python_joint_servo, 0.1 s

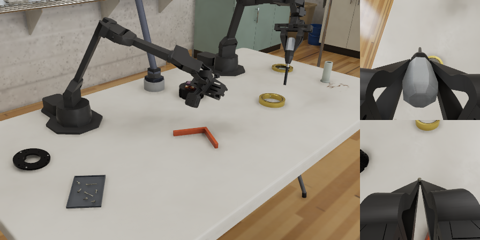R joints 37 28 82 41 51 104, 440 -55 104, 0 64 -77, 100 2 1, 2. L joints 15 19 61 17 83 -60, 535 278 256, 20 -36 -91, -96 -27 -10, 33. Camera 1310 -1138 703, -63 63 -45, 70 71 2
right.servo_j([0.642, 0.490, 1.436, 0.723, 0.896, 1.818])
right.gripper.move(0.002)
left.servo_j([0.267, 0.337, 1.062, 0.297, 1.448, -1.044])
left.gripper.move(0.033)

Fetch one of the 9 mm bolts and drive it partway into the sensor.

right.servo_j([0.699, 0.474, 1.436, 0.735, 0.876, 1.857])
right.gripper.move(0.000)
left.servo_j([0.335, 0.312, 1.113, 0.323, 1.403, -1.109])
left.gripper.move(0.029)
